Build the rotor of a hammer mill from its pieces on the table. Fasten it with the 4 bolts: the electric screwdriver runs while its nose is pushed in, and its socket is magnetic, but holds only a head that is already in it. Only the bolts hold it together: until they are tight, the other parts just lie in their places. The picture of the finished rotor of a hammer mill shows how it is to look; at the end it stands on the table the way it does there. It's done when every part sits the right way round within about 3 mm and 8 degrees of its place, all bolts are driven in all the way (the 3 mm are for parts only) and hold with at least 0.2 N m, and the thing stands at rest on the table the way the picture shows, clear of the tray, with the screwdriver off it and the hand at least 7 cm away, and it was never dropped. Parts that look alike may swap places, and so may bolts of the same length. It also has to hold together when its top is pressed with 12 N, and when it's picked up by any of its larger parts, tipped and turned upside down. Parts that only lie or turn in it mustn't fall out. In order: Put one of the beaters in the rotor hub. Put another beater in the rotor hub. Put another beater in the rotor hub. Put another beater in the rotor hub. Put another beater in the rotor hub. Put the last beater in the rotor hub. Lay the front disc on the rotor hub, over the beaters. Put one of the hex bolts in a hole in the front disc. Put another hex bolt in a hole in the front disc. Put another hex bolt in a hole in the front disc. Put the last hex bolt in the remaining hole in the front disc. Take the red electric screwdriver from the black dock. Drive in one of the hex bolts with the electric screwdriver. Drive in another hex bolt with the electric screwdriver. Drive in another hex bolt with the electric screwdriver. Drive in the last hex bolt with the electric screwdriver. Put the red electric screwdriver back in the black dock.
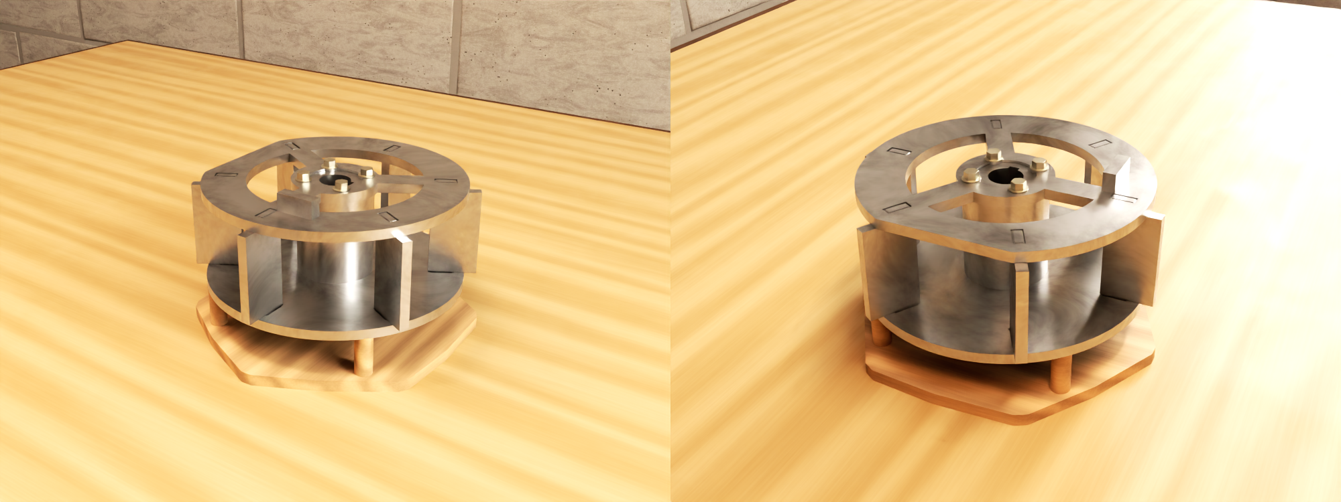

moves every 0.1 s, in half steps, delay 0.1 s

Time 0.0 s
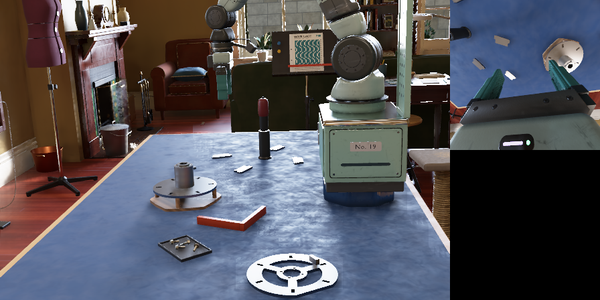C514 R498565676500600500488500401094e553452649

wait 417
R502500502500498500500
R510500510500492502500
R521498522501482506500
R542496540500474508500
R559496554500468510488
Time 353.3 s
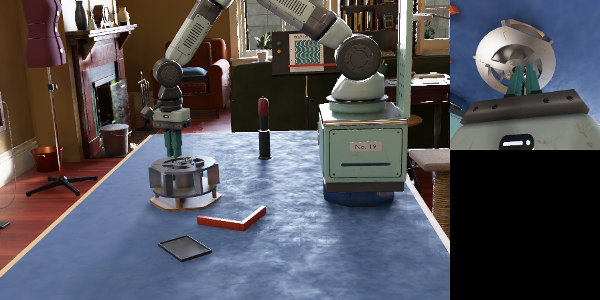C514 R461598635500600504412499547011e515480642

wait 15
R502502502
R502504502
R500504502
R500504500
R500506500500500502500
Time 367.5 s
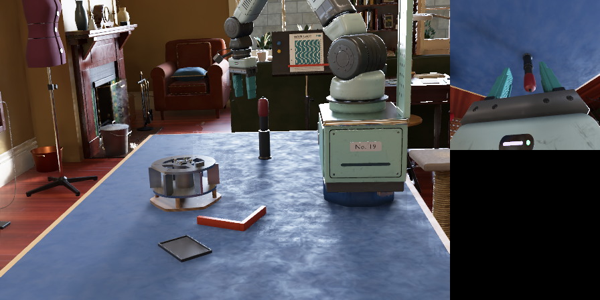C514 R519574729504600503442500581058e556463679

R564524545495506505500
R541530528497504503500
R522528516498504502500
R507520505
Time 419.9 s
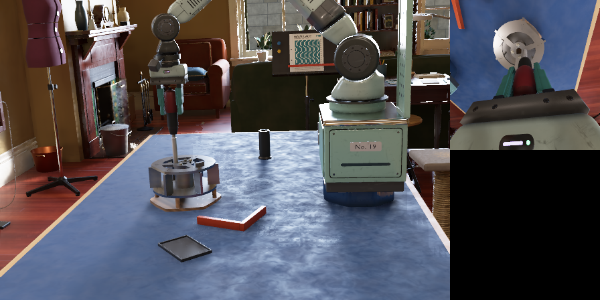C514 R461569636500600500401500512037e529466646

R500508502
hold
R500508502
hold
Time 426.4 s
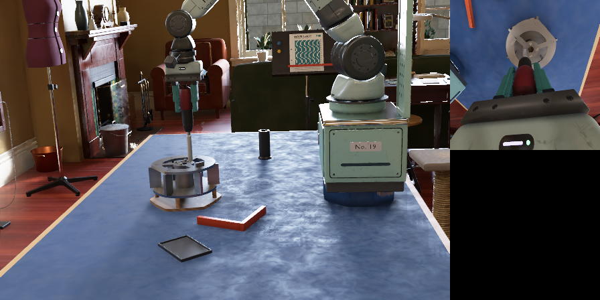C514 R472567634500600500401500512037e537459629

R502506502
hold
R500508500
hold
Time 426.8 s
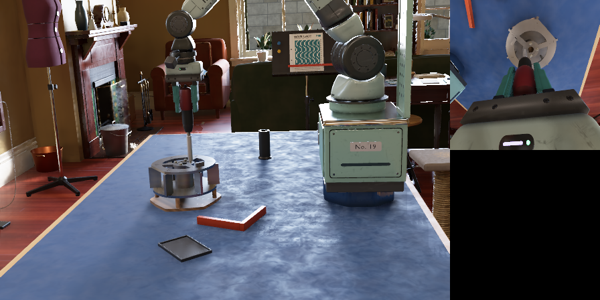C514 R472567634500600500401500512037e537459629

hold
R502506502
R502508502
hold
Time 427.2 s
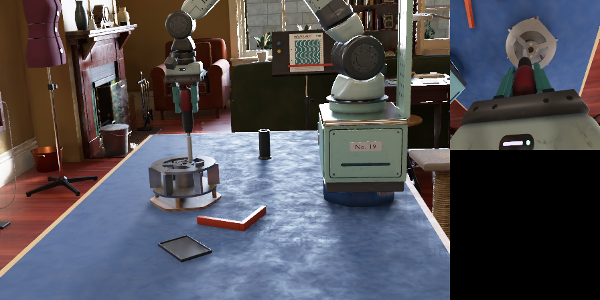C514 R472567634500600500401500512037e537459629

hold
R500508500
hold
hold
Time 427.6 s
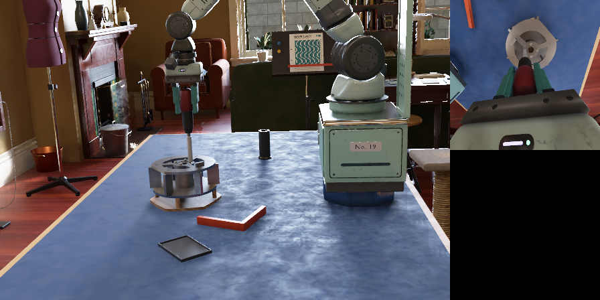C514 R472568634500600500401500512037e536460629

hold
R500508502
hold
hold
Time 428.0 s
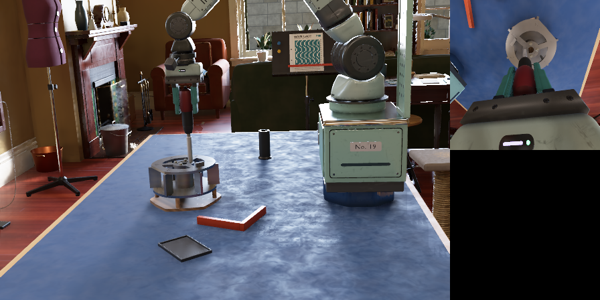C514 R472568634500600500401500512037e536460629

hold
R502508500
hold
hold
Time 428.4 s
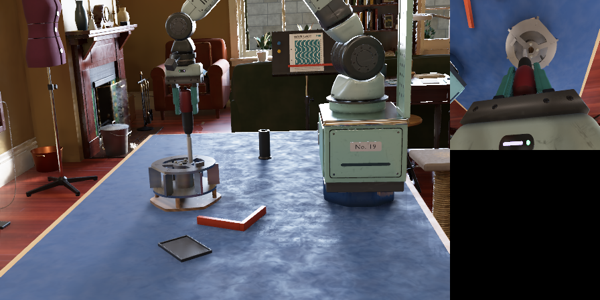C514 R472568634500600500401500512037e536460629

R500506502
R500508502
hold
hold
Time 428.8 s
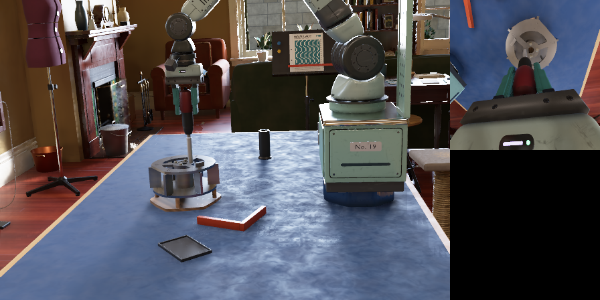C514 R472569634500600500401500512037e536460629

hold
R500508502
hold
R500508502
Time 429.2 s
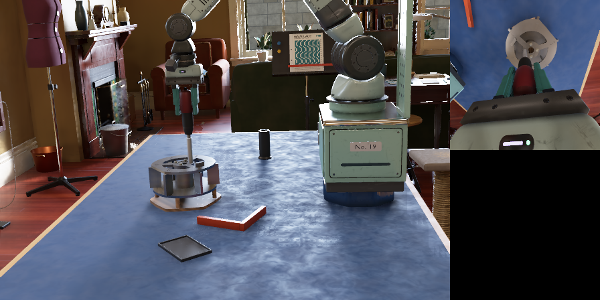C514 R472569634500600500401500512037e536460629

hold
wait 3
R502508500
hold
hold
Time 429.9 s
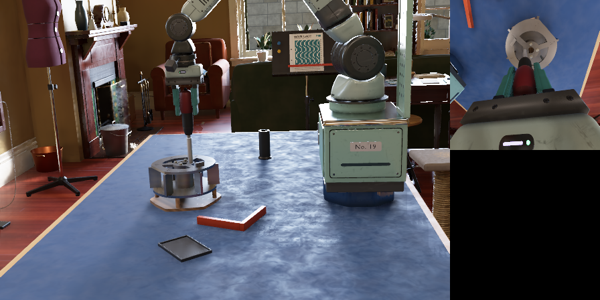C514 R472569634500600500401500512037e536460629

R500508502
hold
hold
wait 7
Re495506460
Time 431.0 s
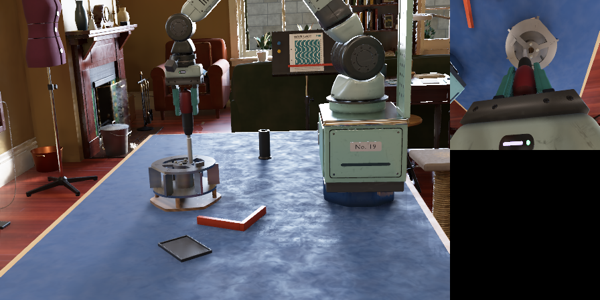C514 R472569634500600500401500512037e536460629

hold
hold
hold
hold
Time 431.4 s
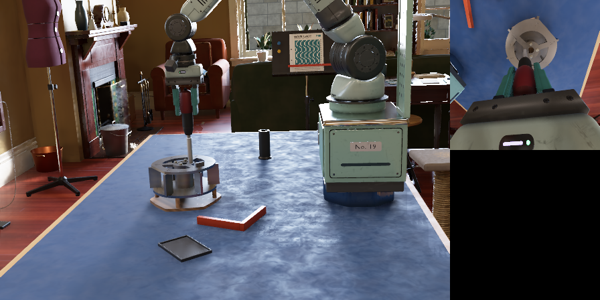C514 R472569634500600500401500512037e535460624

hold
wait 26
R502502502
R504486501
R506466509500502500500
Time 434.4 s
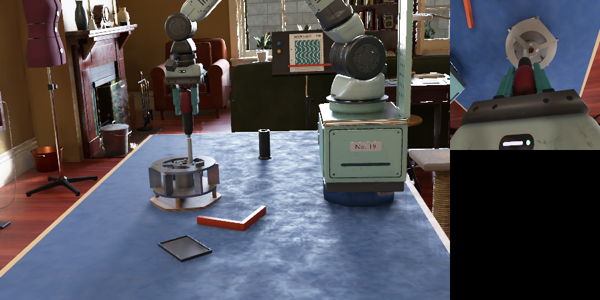C514 R472568634500600500401500512037e536460624

R512444526500506500500
R519440547498512498500
R530464567494516501500
R537488584494516501500
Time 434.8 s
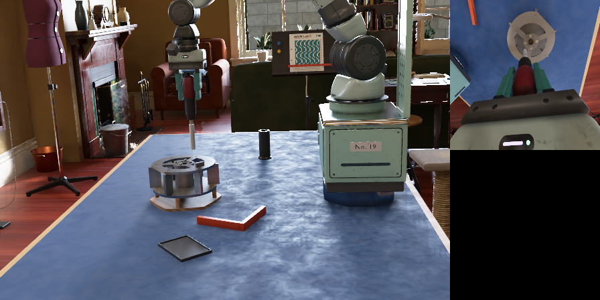C514 R476558643500600498402500520037e543456629

R543498591494516501500
R546500594494516501500
R544506595494518501500
R545508599494520501500
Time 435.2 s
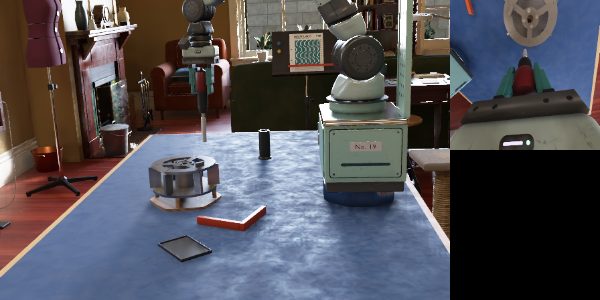C514 R484559662498600494405500531037e546454637

R542504593496522501500
R543502589497526503500
R547502592497534503500
R553504590498540500500
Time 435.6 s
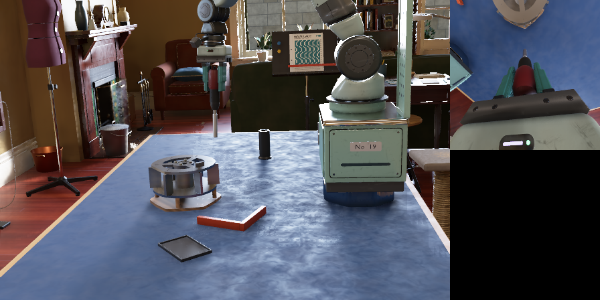C514 R493560681495599491413500549037e547454644

R556500586502540498500
R560498583503536497500
R558496583503530497500
R559496587503528497500
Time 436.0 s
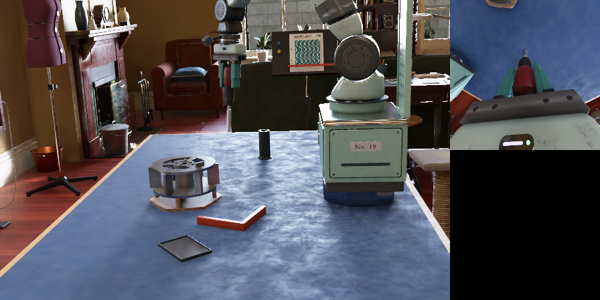C514 R505560699494600494428500570037e548454650

R559498587505524495500
R559500587505524495500
R556502586503522495500
R558504585503522497500
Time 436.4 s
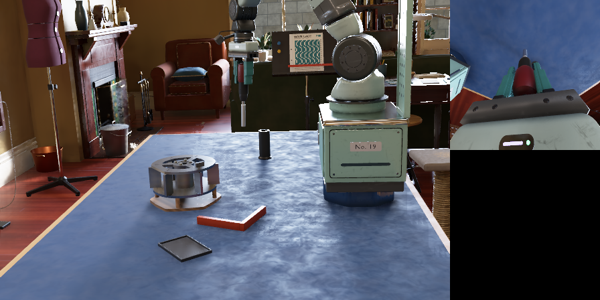C514 R516561717496600497441500581037e547457657

R560508583503522495500
R559512579503522495500
R548518569503520495500
R537522553503518497500
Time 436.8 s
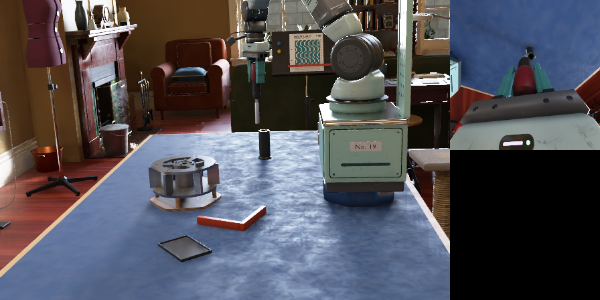C514 R527563733499600499454500589037e545462666

R522524532502514498500
R510520516500510500500
R503510505500504500500
hold
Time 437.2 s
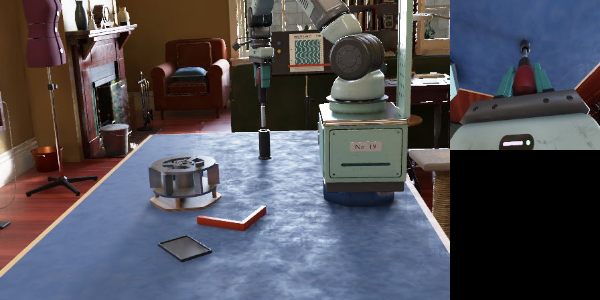C514 R530568738500600500461500592037e543465671

hold
hold
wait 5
R500502500
R500512500
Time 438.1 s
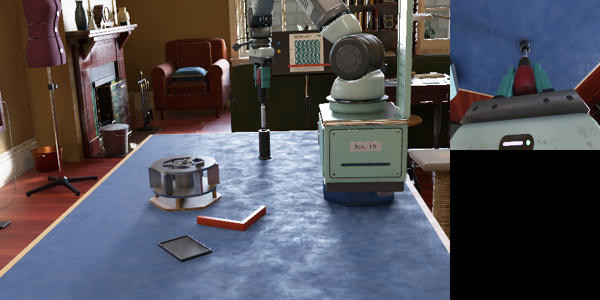C514 R530568738500600500461500592037e543465671

R502526500
R502542500
R502552500
R500560500
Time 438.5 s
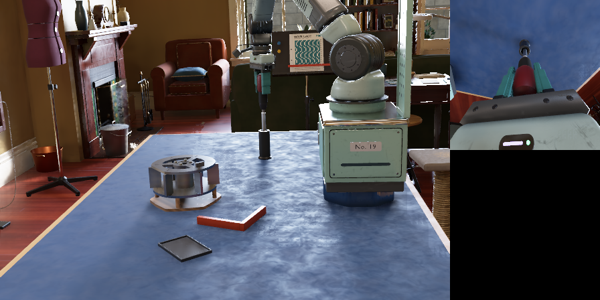C514 R530576738500600500461500592037e541468674

R500560500
R500558500
R500550500
R500540500
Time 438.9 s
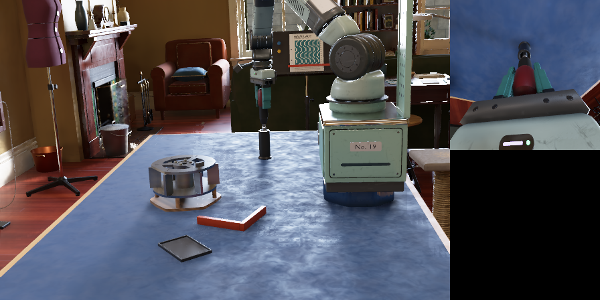C514 R530588738500600500461500592037e538473679

R500532500
R500520500
R500516498
R500510500
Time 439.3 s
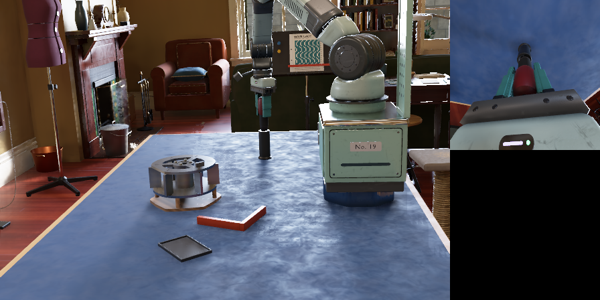C514 R530594738500600499461500592037e537476681

R500504502
hold
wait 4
R500502502502500500521
hold
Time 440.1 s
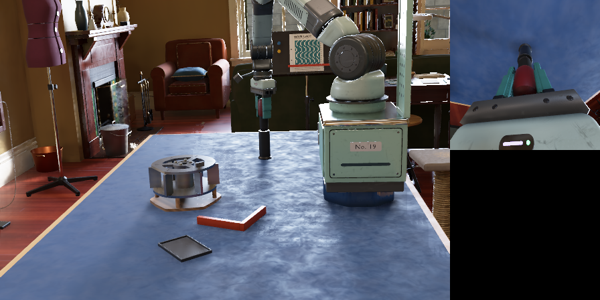C514 R530594737500600499461501592037e537477682

hold
hold
R500498500
R498486500
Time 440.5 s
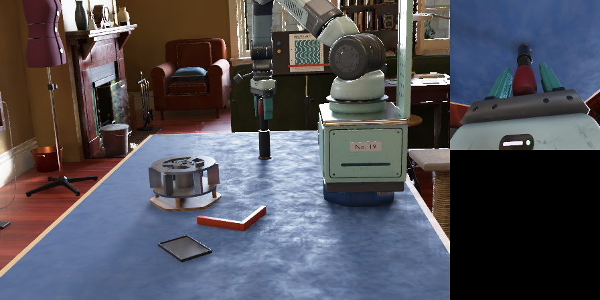C514 R530594738500600500461500592058e536477681

R498468498
R498446500
R500430502
R499420504
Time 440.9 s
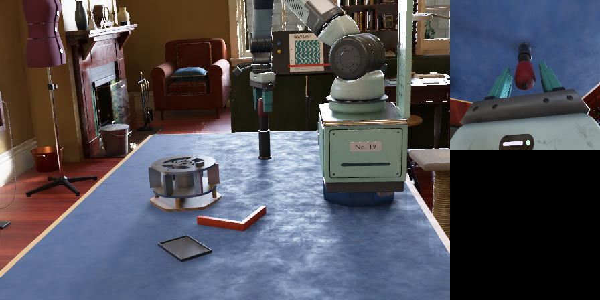C514 R530584738500600500461500592058e538472677

R497416503
R500426500
R502442498
R502458498
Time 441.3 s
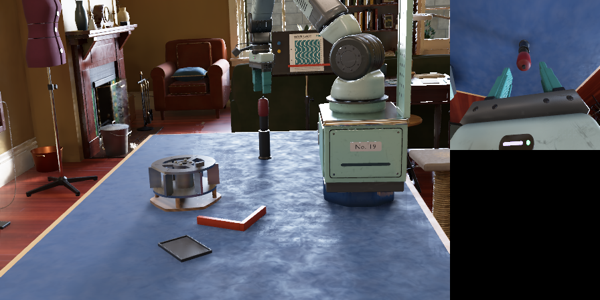C514 R530569738500600500461500592058e542465671

R500470500
R500486500
hold
hold
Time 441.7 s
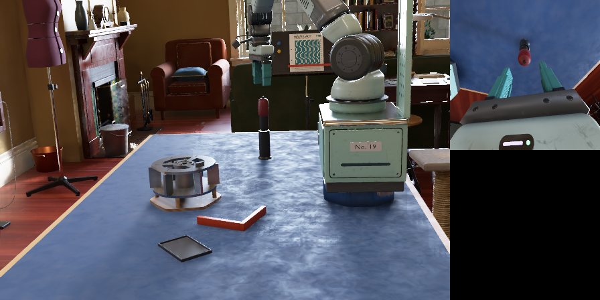C514 R530565738500600500461500592058e543464670

hold
hold
hold
hold
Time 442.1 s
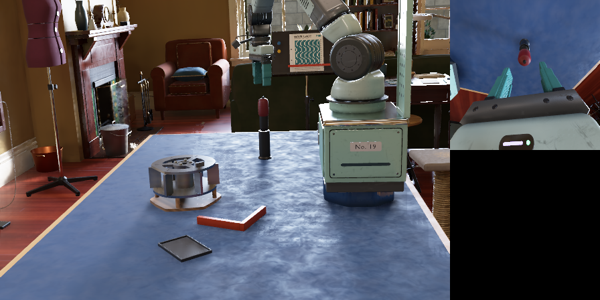C514 R530565738500600500461500592058e543464670

hold
hold
hold
hold
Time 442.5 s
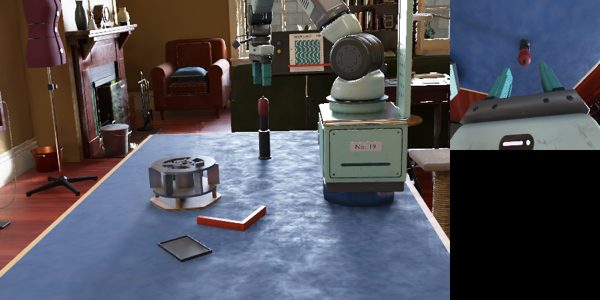C514 R530565738500600500461500592058e543464670

done
